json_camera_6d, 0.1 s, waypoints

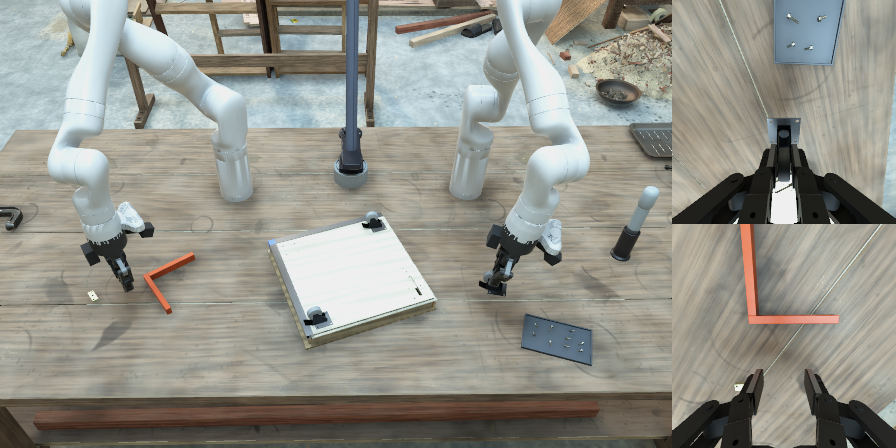R -479 118 1267, 0 73 68, 60 55 -59, 45. L 351 110 1227, -16 70 70, -28 64 -71, 14. Camera 1812, 0 -73 -69
{"right": {"position": [-0.479, 0.118, 1.267], "rotation": [0.801, -0.413, 0.434, 0.599, 0.546, -0.585], "gripper": 0.045}, "left": {"position": [0.351, 0.110, 1.227], "rotation": [0.946, 0.311, -0.094, -0.283, 0.643, -0.712], "gripper": 0.014}}

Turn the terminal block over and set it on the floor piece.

{"right": {"position": [-0.564, 0.129, 1.298], "rotation": [0.770, -0.432, 0.468, 0.637, 0.531, -0.559], "gripper": 0.045}, "left": {"position": [0.271, 0.103, 1.235], "rotation": [0.979, 0.144, 0.143, 0.011, 0.668, -0.744], "gripper": 0.000}}
